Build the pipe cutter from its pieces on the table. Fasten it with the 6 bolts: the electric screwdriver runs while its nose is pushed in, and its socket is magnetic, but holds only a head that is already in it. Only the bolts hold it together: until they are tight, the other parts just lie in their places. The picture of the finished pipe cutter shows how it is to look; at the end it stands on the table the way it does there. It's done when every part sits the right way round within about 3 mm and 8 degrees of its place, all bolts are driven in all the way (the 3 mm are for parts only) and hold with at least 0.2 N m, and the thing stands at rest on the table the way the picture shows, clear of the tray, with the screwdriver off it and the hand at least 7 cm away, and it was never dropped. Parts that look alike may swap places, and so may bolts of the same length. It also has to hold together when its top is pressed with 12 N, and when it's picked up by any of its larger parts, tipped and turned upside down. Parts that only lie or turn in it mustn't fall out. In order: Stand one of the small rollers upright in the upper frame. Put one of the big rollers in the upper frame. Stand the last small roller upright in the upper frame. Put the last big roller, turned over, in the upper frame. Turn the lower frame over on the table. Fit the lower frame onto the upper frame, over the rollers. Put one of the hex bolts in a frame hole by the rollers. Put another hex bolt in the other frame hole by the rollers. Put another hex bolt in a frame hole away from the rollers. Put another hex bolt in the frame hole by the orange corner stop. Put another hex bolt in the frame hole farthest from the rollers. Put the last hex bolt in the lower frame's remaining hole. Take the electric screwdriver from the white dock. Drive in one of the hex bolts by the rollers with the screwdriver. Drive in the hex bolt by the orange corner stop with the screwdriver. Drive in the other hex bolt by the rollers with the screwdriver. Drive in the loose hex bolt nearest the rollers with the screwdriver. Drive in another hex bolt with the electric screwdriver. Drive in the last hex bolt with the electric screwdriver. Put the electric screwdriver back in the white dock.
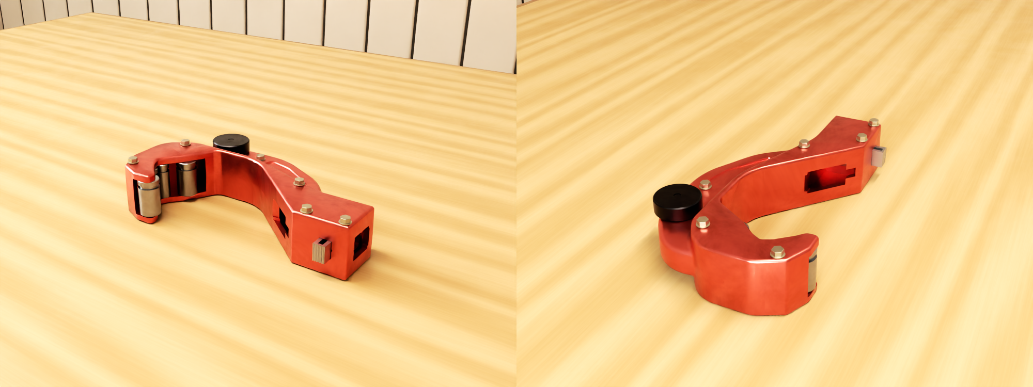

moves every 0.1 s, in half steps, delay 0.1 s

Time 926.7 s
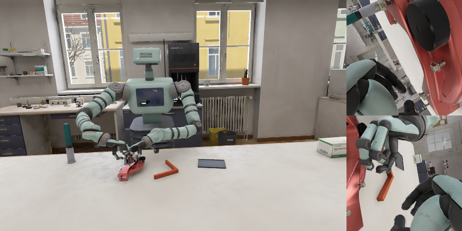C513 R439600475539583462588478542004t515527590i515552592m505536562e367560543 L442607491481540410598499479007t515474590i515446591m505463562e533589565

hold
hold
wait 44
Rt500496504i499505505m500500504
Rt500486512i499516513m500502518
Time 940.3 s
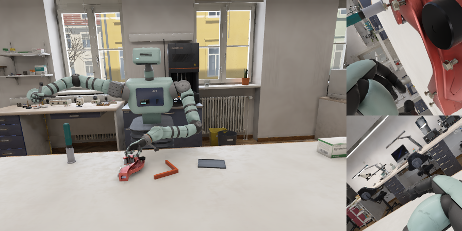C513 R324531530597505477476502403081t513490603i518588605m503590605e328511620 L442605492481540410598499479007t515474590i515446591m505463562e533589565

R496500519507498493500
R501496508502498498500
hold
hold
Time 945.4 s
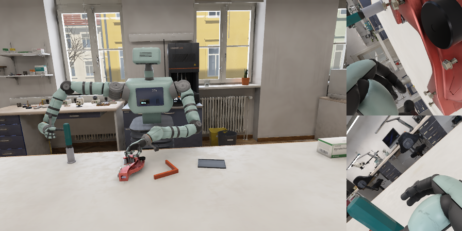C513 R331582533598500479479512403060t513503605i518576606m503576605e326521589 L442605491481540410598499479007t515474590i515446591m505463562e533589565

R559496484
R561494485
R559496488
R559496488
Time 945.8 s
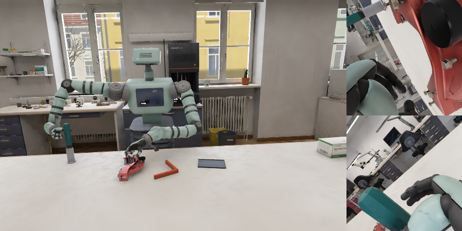C513 R344582529598500479479512403060t513503605i518576606m503576605e326519592 L442605491481540410598499479007t515474590i515446591m505463562e533590565

R557496490
R543494491
R526494495
R514496499
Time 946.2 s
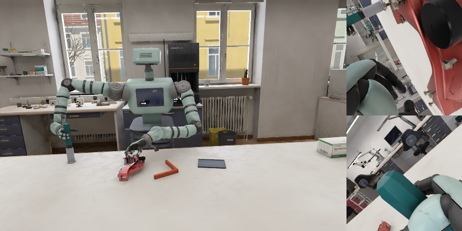C513 R354581527598501479479512403060t513503605i518576606m503576605e326517592 L442606491481540410598499479007t515474590i515446591m505463562e533590565

R510496501
R506496501
hold
Rt500499500m500499500
Rt500504500i500496500m500495500
hold
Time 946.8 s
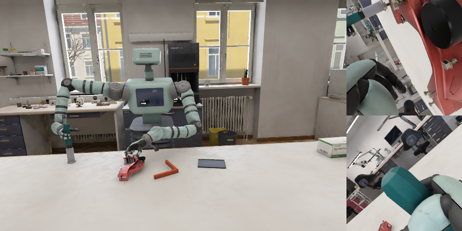C513 R356581526598501479479512403060t513503605i518576606m503576605e326517592 L442606491481540410598499479007t515474590i515446591m505463562e533590565

Rm500495500
Rt500503500i500496500m500495500
Rt500503500i500496500m500495500
Rt500503500i500496500m500495500
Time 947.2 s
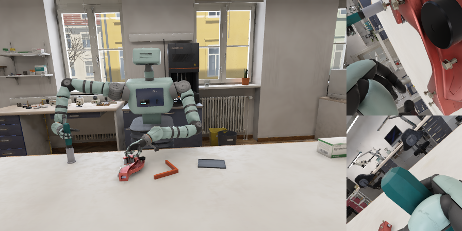C513 R356581526598501479479512403051t513507605i518571606m503570605e326517592 L442606491481540410598499479007t515474590i515446591m505463562e533590565

Rt500503500i500496500m500495500
Rt500504500i500495500m500495500
Ri500495500m500495500
Rt500504500i500495500m500495500
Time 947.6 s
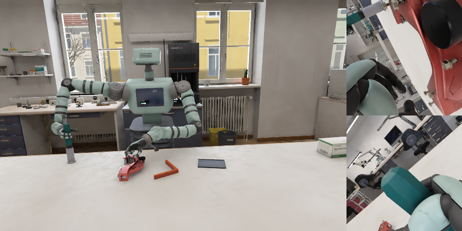C513 R356581526598501479479512403042t513511605i518566606m503564605e326517592 L442606491481540410598499479007t515474590i515446591m505463562e533590565

Rt500505500i500494500m500495500
Ri500494500m500495500
Rt500505500i500494500m500495500
Rt500505500i500494500m500495500
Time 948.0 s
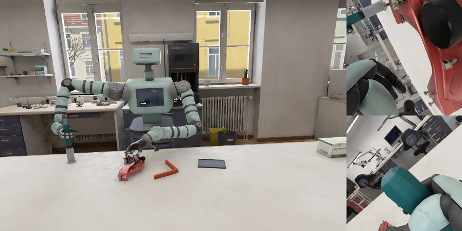C513 R356581526598501479479512403031t513515605i518559606m503558605e326517592 L442606491481540410598499479007t515474590i515446591m505463562e533590565

Rt500505500i500494500m500495500
Rt500506500i500494500m500495500
Rt499506500i500494500m500495500
Rt499506500i500494500m500495500
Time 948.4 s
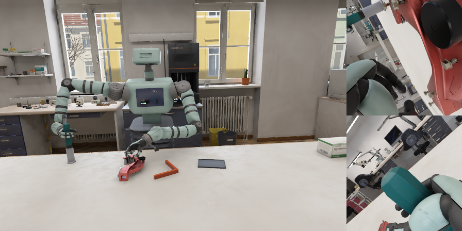C513 R356581526598501479479512403019t513521605i518552606m503552605e326517592 L442606491481540410598499479007t515474590i515446591m505463562e533590565

Rt500506500i500493500m500495500
Rt500506500i500493500m500495500
Rt500502500i500497500m500495500
Rt501509498i499492497m500498499
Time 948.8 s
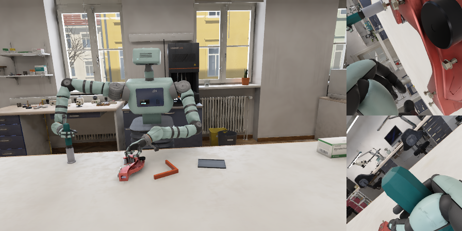C513 R356581526598501479479512403007t513527605i518547607m503546605e326517592 L442606491481540410598499479007t515474590i515446591m505463562e533590565

Rt503522491i498481491m500495496
Rt505533483i498474486m501492494
Rt505531483i497474485m501492495
Rt504523487i497480488
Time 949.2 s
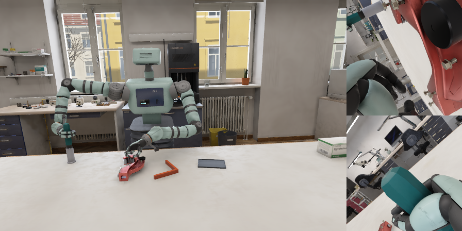C513 R356581526598501479479512403000t513537601i519541604m504541602e326517592 L442606491481540410598499479007t515474590i515446591m505463562e533590565

Rt504520489
Ri497479487
hold
Rt504521489
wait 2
Ri497478487m499494497
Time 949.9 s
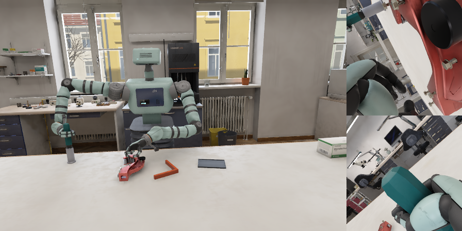C513 R356581526598501479479512403000t512539601i518540604m505540602e326517592 L442606491481540410598499479007t515474590i515446591m505463562e533590565

hold
hold
Rt505521489i497477486
Rm500494497
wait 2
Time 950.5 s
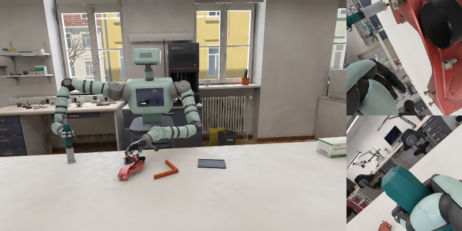C513 R356581526598501479479512403000t512539601i518541604m505540602e326517592 L442606491481540410598499479007t515474590i515446591m505463562e533590565

Ri497476486
hold
Rt504521489
R502492502i497475485
R502482502
R502468502
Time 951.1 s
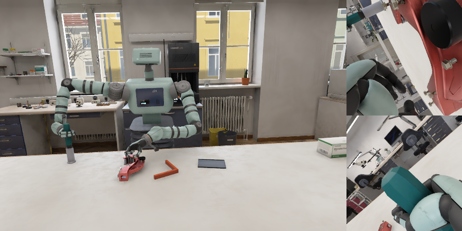C513 R356581526598501479479512403000t513538601i518542605m506540603e326517592 L442606491481540410598499479007t515474590i515446591m505463562e533590565

R502454504
R502442504
R504432504i497474484
R504424504
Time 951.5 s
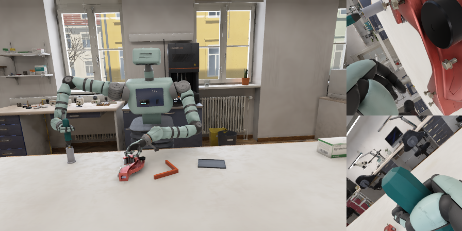C513 R356573526598500479479512403000t513538601i518542605m506540603e326512599 L442606491481540410598499479007t515474590i515446591m505463562e533590565

R503420506
R501420508t504520489
R501426510t504520490
R501440506
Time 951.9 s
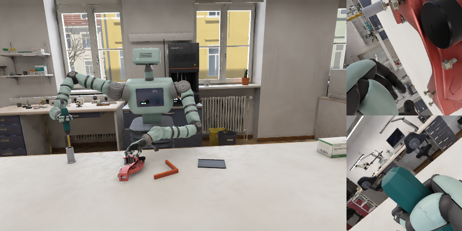C513 R356557527598501479479512403000t513538601i518541605m506540603e328506611 L442606491481540410598499479007t515474590i515446591m505463562e533590565

R502456502
R502472500
hold
hold
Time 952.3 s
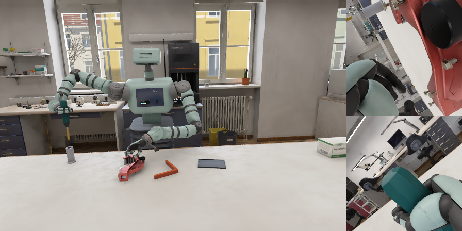C513 R356548527598501479479512403000t513538601i518541605m506539603e330502616 L442606491481540410598499479007t515474590i515446591m505463562e533590565

hold
hold
R504494504500500502500
Ri497474483
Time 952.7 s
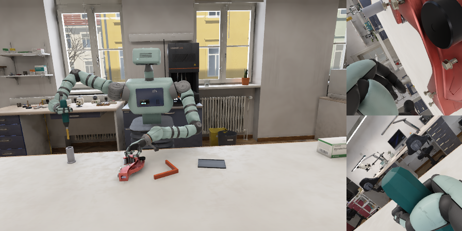C513 R356547527598500479479512403000t513538601i518541605m506539603e330503616 L442606491481540410598499479007t515474590i515446591m505463562e533590565

hold
Rt504520490
Ri497475484
R502496502
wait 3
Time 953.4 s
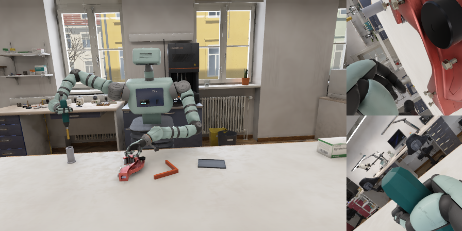C513 R356547527598501479479512403000t513538601i518540604m506539603e330502616 L442606491481540410598499479007t515474590i515446591m505463562e533590565

hold
hold
hold
Ri497474483
hold
hold
hold
Rt504519491
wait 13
Ri497473482
hold
hold
hold
hold
hold
hold
Rt505518491
hold
hold
hold
Rt505518492
hold
hold
hold
hold
hold
Ri497473481
hold
hold
hold
hold
Lt500499500i500501501
Lt500496496i499505508
Lt501491487i499509512
Lt502490484i499509512
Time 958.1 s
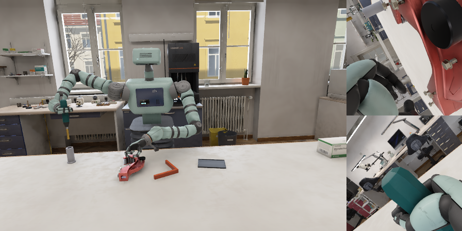C513 R356547527598501479479512403000t512537601i518539604m506539603e330502616 L442606491481540410598499479006t515473589i514447594m505463562e533590565

Lt502493485i501510505
Lt502497490
Ri497473481 Lt501499493i501505499
Lt500499495i500502499
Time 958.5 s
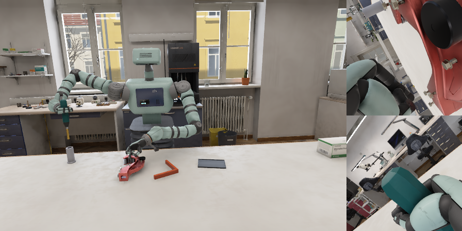C513 R356547527598501479479512403000t512537601i518539604m506539603e330502616 L442606491481540410598499479000t517463572i514458605m505463562e533590565

Lt500499497
hold
hold
hold
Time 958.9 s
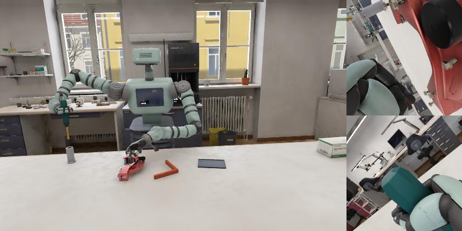C513 R356547527598501479479512403000t512537601i518539604m506539603e330502616 L442606491481540410598499479000t517463568i515460604m505463562e533590565

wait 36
Ri497472480
hold
hold
hold
hold
hold
hold
hold
hold
hold
hold
R506496499500500504500 L502492502
R515500486499500506500 L504482504502500502500
R527506473497500508500 L507476505509498505500
R536510458497500510500 L513484509519494512500
R539514452497500510500 L519494512528492517500
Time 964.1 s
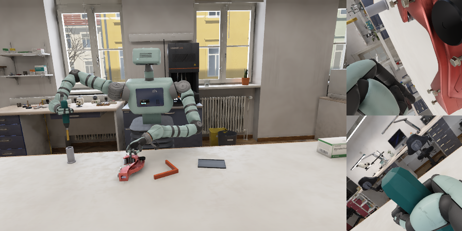C513 R359549524598503479479510403000t512537601i518539604m506539603e330503614 L442603492481543412598501479000t517463568i515460604m505463562e533589565

R543514453497500510500 L522500514532492519500
R546514457497500512500 L522500514532490519500
R548514461497500512500 L522500514530490519500
R550516462497500510500 L520498516530490519500
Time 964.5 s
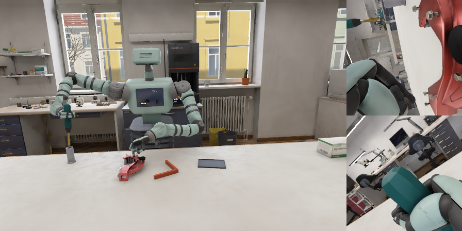C513 R367553513597510480479507402000t512537601i518539604m506539603e328507604 L446604494480559422598518488000t517463568i515460604m505463562e536590566

R550520462499500510500 L520494516530490519500
R551522464501500510500 L520494516530490519500
R553520466501498508500 L520494516532490519500
R557514470501498508500 L520492518530492519500
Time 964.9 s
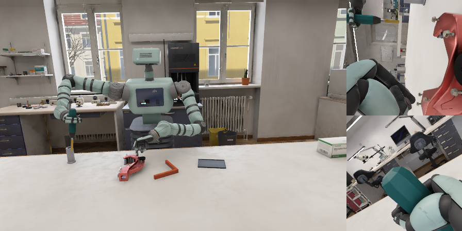C513 R378559504597516481480504402000t512537601i518539604m506539603e327511594 L450604498476573436594533502000t517463568i515460604m505463562e539591569

R562512473503498508500 L520490518530492519500
R566512479503498508500e509512451 L518490518530490519500
R569508483505498508500 L516490518530490519500e504504516
R567504487505496506500 L514492519532490519500
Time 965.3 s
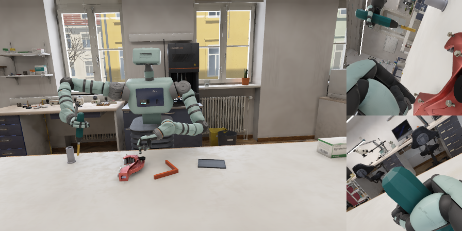C513 R391563497597520483482505402000t512537601i518539604m506539603e328515584 L454603502469582453588544518000t517463568i515460604m505463562e543590572

R567506489507494505500e513514456 L516494518532490519500
R565500491507494505500 L516492516530490519500e511504511
R566500501507492505500e516508462 L518496518530490519500
R569502509508492503500 L520500518530490519500e511512513
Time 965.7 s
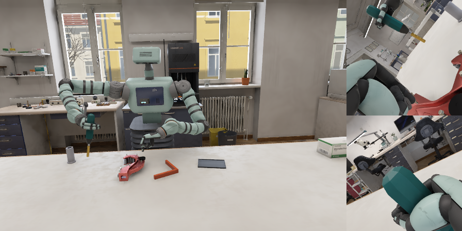C513 R405565494597523488486509401000t512537601i518539604m506539603e331518576 L457602506459586470579549536000t517463568i515460604m505463562e544591575

R567494509508490503500e518504464 L520496516530490519500
R566498511508488503500 L518502518532490517500e511508513
R566492515508488501500e520504464 L518496518530490517500
R567500521508486499500 L518502518532490519500
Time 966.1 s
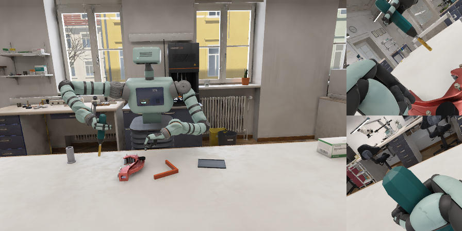C513 R420565496597525497494515401000t512537601i518539604m506539603e334520568 L460602510449585487569549553000t517463568i515460604m505463562e547592579

R563492521508484499500 L518498516532490519500
R559494526508482499500 L518504516530490519500
R560490532506480497500 L516504516530490517500
R560490538505480493500 L516504516532490517500
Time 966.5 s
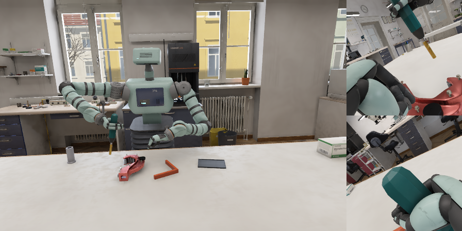C513 R433566500597523511506521402000t512537601i518539604m506539603e339521561 L463603514438578503558543570000t517463568i515460604m505463562e550594583

R559492542505478493500 L518504514530490519500
R553492543503476492500 L520504514530490519500
R543490544501476490500 L518502514532490519500
R533490543501476488500 L518502514532492519500
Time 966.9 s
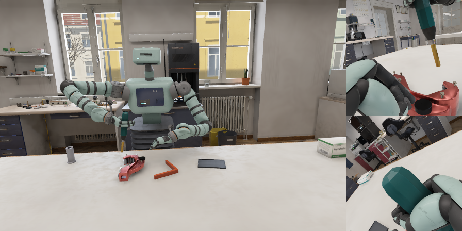C513 R446564509595516527523524406000t512537601i518539604m506539603e344519554 L467604517427567515546532583000t517463568i515460604m505463562e553595587

R525488544499476486500 L517502512530492517500
R521486544497476486500 L517504512530490517500
R514484539494478485500 L515506512532490519500e500506518
R510488533494480485500 L513510511528492517500
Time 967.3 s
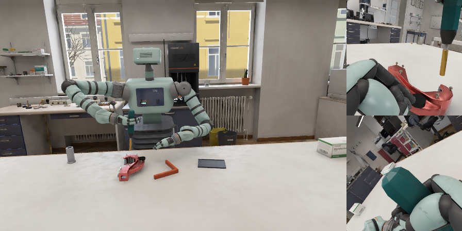C513 R451562518590507544542519411000t512537601i518539604m506539603e348518551 L470605520418552524537516592000t517463568i515460604m505463562e555595591

R507500525495484488500 L511524509519496510500
R506510517495490492500i497473481 L507534507509498505500
R505514510498496496500 L503532506
R502510504 L498522504
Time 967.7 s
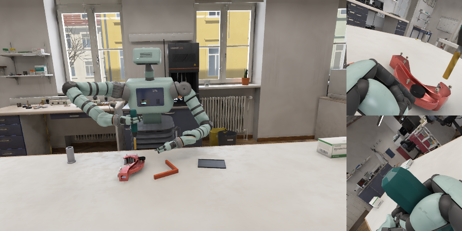C513 R453562524584500554554512416000t512537601i518539604m506539603e350521549 L472610522413540528532505595000t517463568i515460604m505463562e554597595

R500504502t506519492 L498508502500500500500
hold
hold
Rt506520491
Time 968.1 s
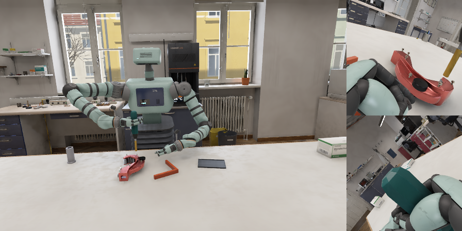C513 R453564524584499554554511417000t512537602i518539604m506539603e350523548 L472613522412540528532505595000t517463568i515460604m505463562e553598596

hold
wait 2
R500496502498500500500
hold
hold
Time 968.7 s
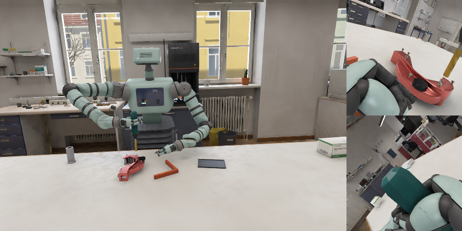C513 R453564524584499554554511417000t512537602i518539604m506539603e350523548 L472613522412540528532505595000t517463568i515460604m505463562e553598596

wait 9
Rt507520490
hold
hold
hold
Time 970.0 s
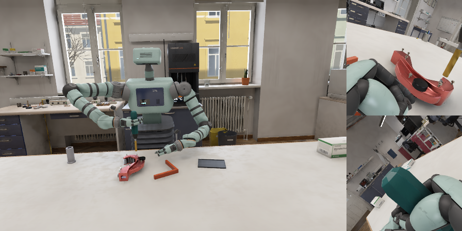C513 R453564524584499554554511417000t512537602i518539604m506539603e350523548 L472613522413540528532505595000t517463568i515460604m505463562e553598596

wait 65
R502500502
R504506502
R504510502
R500510502
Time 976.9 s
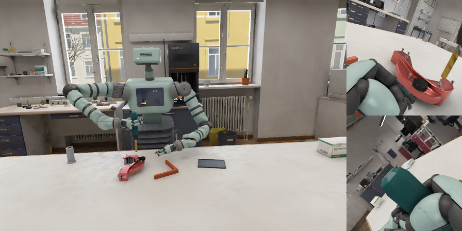C513 R454566524584499554554511417000t512537602i518539604m506539603e351524547 L472613522413540528532505595000t517463568i515460604m505463562e553598596

R498506502
R500502502
hold
hold
